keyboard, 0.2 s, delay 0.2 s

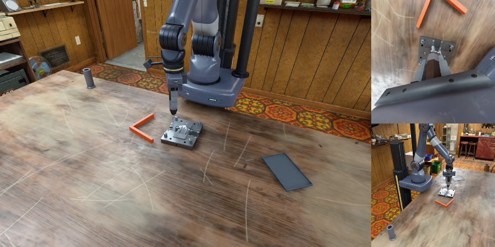R -37 400 663, -1 100 0, -15 0 99, 29. Base. Camera 1318, 1 60 80, 100 -2 0

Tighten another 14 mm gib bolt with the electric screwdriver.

> f1 x29
